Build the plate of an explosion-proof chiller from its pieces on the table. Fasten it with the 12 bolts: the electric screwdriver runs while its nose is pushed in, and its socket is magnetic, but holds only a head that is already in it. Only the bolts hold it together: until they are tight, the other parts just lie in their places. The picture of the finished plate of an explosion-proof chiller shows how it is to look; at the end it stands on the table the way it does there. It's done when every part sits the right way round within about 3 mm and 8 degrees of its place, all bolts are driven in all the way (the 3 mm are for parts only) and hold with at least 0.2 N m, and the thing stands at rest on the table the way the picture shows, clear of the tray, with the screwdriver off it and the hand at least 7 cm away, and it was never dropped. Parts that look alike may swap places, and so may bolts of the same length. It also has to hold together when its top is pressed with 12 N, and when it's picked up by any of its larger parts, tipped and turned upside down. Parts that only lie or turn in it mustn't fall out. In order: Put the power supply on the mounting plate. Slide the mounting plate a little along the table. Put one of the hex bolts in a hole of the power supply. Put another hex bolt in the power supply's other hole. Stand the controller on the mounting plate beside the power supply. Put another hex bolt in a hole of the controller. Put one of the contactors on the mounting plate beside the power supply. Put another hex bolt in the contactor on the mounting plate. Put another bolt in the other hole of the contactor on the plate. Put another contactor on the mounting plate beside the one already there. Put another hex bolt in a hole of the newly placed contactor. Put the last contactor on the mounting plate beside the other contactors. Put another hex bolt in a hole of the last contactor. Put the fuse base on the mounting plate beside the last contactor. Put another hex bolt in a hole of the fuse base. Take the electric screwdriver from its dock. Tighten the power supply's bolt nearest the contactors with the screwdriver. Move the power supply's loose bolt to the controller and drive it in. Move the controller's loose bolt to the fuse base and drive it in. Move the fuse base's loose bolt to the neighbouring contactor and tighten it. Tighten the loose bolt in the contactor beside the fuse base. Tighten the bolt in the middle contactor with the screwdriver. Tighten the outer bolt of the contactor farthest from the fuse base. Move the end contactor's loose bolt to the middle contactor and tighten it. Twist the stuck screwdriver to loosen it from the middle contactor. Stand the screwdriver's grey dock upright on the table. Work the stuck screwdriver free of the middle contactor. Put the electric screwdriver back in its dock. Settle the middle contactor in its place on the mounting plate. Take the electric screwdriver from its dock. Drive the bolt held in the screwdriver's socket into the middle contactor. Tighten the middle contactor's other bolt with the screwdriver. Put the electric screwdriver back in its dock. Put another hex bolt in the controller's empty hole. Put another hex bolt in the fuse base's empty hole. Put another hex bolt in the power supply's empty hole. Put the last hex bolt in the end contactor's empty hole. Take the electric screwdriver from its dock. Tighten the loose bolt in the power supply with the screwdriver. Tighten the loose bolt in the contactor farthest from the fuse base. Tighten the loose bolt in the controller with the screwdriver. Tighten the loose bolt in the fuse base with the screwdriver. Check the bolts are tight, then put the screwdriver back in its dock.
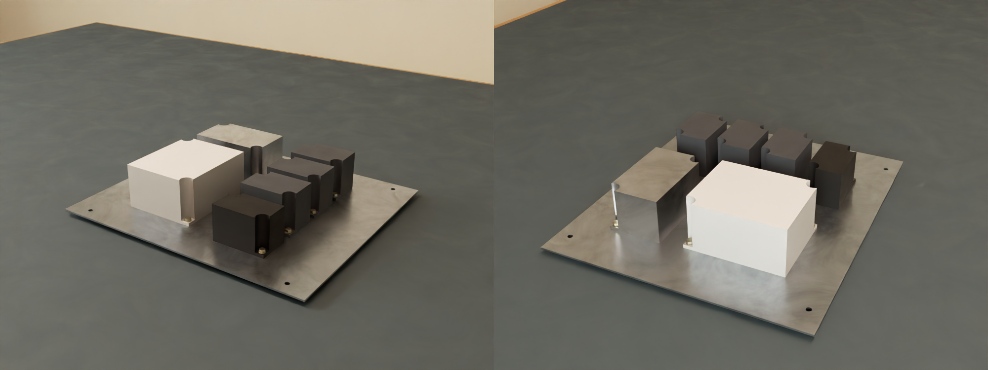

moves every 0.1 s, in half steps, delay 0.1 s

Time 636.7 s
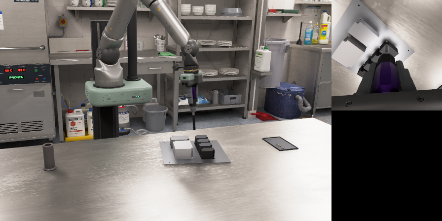C517 R534602612511599493561500580031e466481639

hold
R500498500
hold
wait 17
R500504500
